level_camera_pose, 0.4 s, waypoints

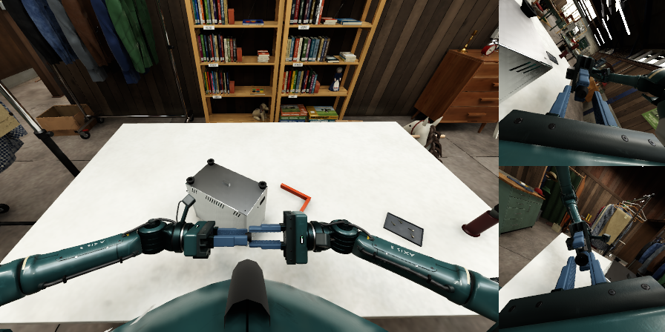R 11 433 217, -100 0 0, 0 -71 71, 23. L -16 432 217, 100 0 0, 0 -71 -71, 40. Base. Camera 631, 0 68 73, 100 0 0
R503608304400500500500429571023 L496608304600500500500429429040 B500500500

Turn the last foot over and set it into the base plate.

R507607306401513498489429570000 L487608304600505500504430429040
